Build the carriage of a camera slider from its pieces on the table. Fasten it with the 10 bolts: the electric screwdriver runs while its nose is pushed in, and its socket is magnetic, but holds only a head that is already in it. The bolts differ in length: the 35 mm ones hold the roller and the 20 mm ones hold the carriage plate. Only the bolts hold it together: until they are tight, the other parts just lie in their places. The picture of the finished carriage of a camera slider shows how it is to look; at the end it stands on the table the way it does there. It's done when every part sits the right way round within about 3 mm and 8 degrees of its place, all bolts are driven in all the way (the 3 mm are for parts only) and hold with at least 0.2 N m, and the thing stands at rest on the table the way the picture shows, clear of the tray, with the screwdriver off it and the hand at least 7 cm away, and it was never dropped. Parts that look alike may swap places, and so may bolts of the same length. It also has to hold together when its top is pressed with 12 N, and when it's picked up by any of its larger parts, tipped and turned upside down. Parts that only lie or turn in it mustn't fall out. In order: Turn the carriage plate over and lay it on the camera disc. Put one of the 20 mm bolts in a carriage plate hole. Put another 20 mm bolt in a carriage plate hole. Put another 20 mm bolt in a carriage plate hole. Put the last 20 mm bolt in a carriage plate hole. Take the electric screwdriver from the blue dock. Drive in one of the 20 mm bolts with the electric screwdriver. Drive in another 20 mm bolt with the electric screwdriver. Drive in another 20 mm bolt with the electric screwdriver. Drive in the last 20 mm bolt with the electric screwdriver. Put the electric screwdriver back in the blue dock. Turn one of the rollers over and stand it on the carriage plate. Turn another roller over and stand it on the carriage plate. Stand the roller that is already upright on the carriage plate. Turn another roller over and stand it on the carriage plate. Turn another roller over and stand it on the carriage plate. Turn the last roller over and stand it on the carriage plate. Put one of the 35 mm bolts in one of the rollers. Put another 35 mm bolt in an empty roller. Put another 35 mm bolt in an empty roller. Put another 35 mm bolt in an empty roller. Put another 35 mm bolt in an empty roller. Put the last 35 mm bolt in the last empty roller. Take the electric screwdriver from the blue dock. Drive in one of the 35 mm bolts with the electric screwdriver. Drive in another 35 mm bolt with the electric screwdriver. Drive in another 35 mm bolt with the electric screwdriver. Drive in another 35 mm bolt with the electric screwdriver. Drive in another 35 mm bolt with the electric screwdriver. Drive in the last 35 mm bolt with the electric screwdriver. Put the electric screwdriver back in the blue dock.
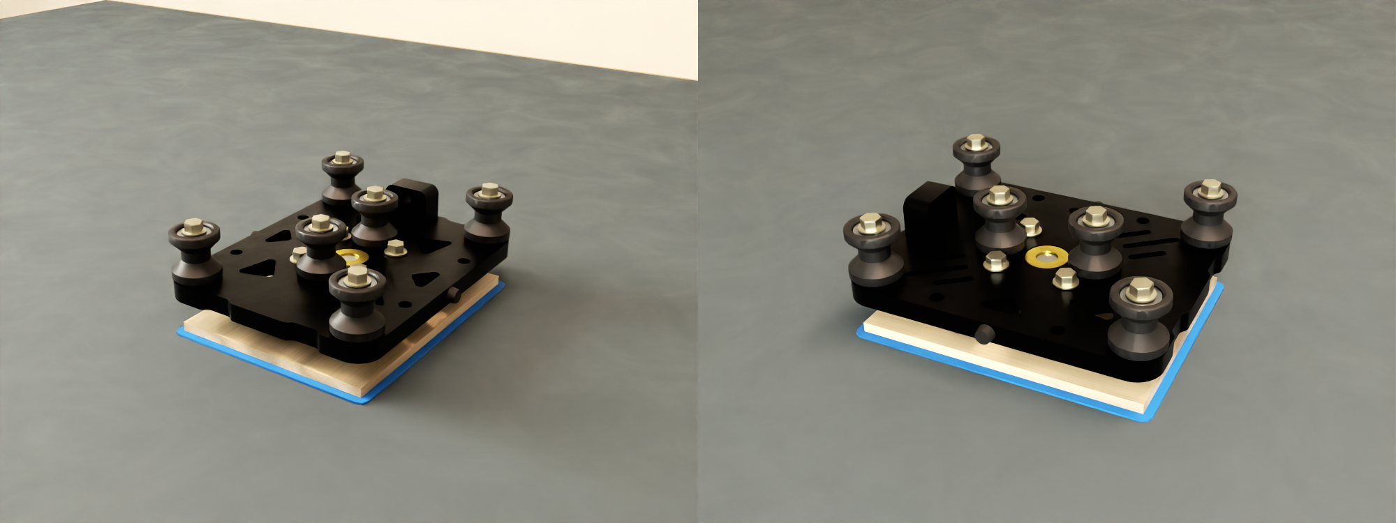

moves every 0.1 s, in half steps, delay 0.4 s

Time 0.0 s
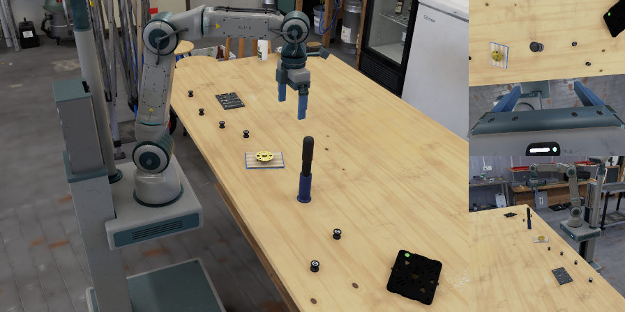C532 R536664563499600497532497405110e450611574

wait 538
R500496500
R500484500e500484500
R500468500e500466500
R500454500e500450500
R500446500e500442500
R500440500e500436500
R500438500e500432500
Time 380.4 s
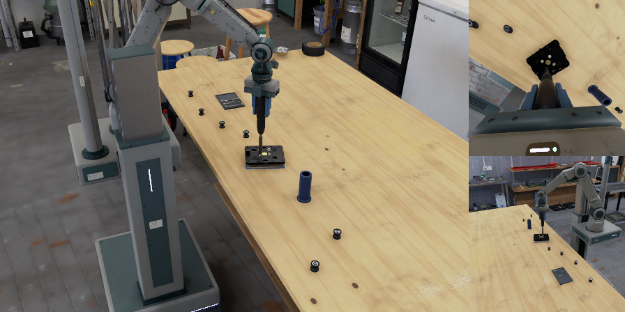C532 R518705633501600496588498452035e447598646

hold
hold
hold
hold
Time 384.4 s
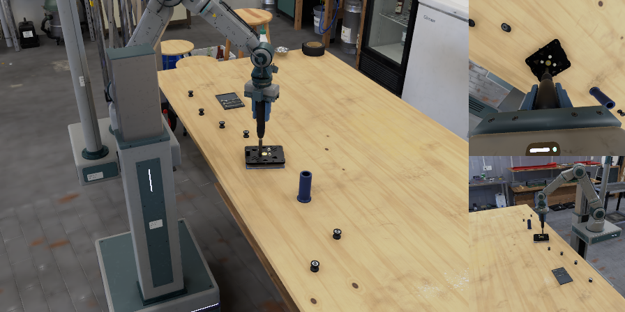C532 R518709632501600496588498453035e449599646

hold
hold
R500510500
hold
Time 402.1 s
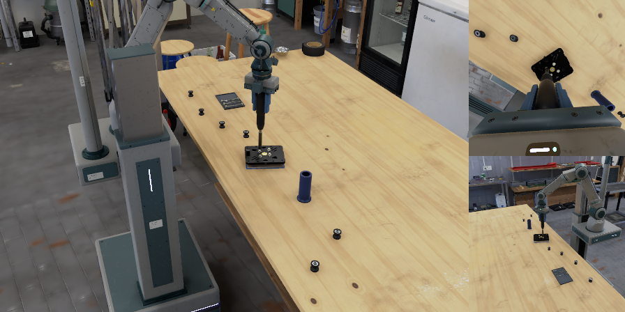C532 R518705641500600497587498452035e448599656

hold
hold
hold
hold
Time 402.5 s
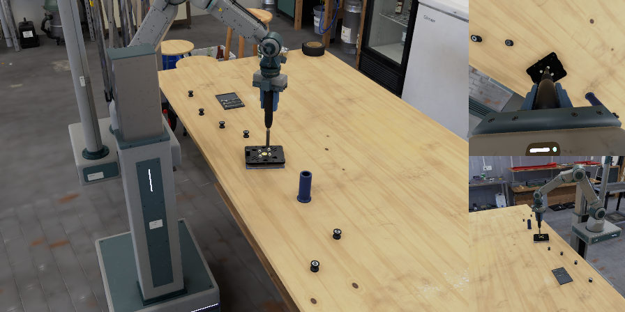C532 R525704641500600497587498452035e452601656

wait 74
R500498502
R502500502
R502504504
R502508502
R500510502
R500512500
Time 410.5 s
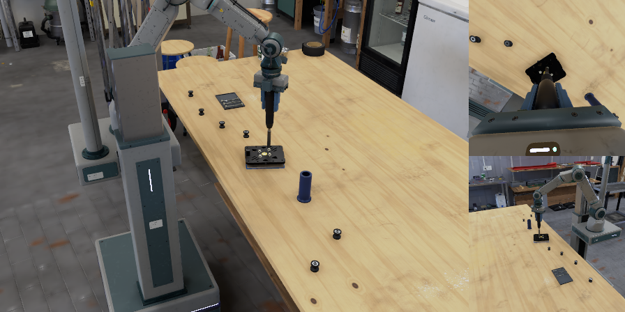C532 R526704641501600497587498452035e453602657

R500518500
R500520500
R500516500
hold
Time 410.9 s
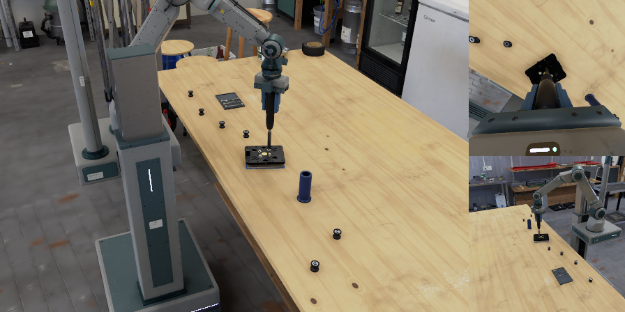C532 R526705642500600497587498452035e454603657

hold
hold
R502514500
R498512498
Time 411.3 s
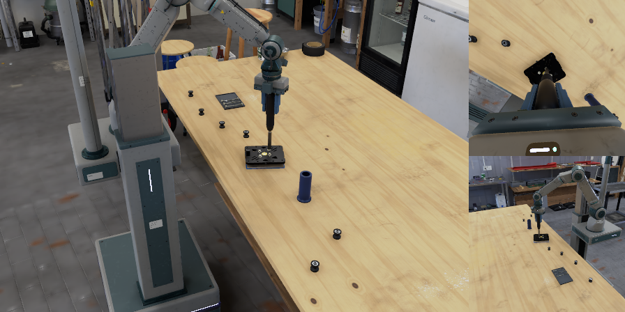C532 R526706641500600495587497452035e455603657

R498510502
hold
R500510498
hold
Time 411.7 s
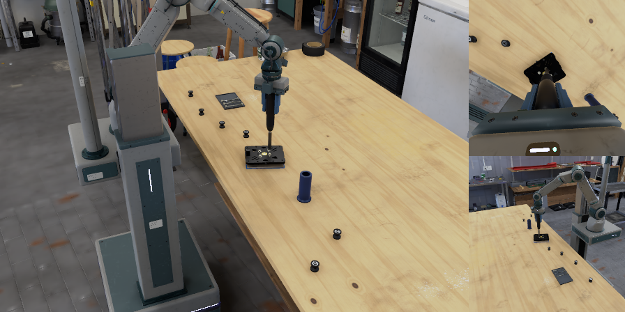C532 R526707641501600496587497452035e455603657

R494512502
R496512502
R500512502
R504512496
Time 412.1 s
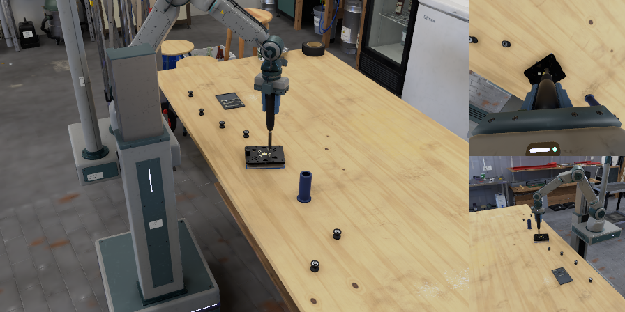C532 R526707641502600496587497452035e454603657

hold
hold
R500512504
hold
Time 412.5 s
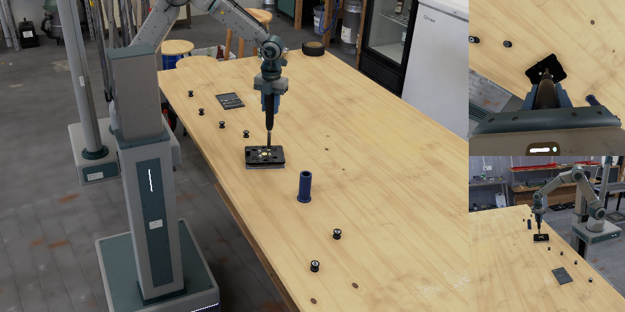C532 R526707641501600497588498452035e454603657

hold
hold
hold
hold
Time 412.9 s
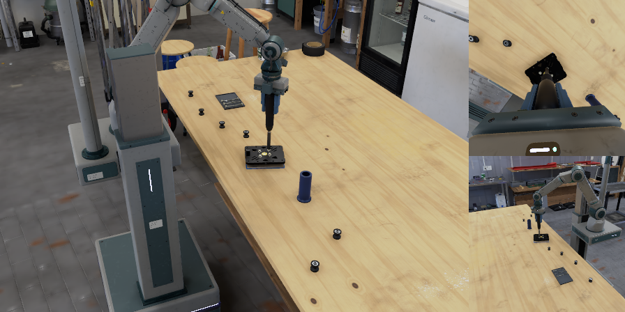C532 R526707641500600497588498452035e455603657

hold
R500510496
hold
hold
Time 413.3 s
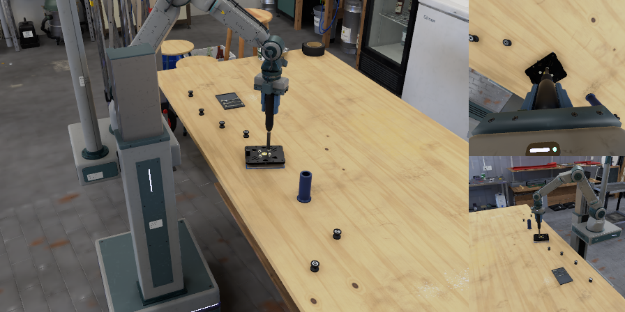C532 R526707641499600497588499452035e455603657

R498512502
hold
hold
hold
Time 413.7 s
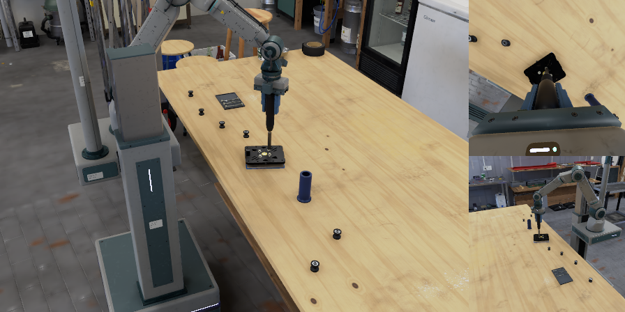C532 R526707641500600496587498452035e454603657

hold
hold
hold
hold
